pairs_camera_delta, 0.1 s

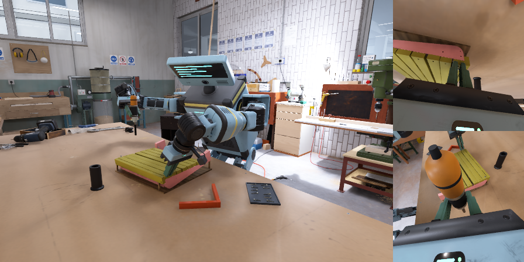R -324 -88 1168, 48 70 -53, -81 12 -57, 35. L -101 148 801, -41 77 48, -64 14 -76, 6. Base. Camera 1153, 0 -98 -22

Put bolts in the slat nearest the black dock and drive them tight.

R: position x=+0 y=-1 z=+0 rotation rx=-0.1 ry=+0.0 rz=+0.0 grip=-35 | L: position x=+0 y=+0 z=+0 grip=-6
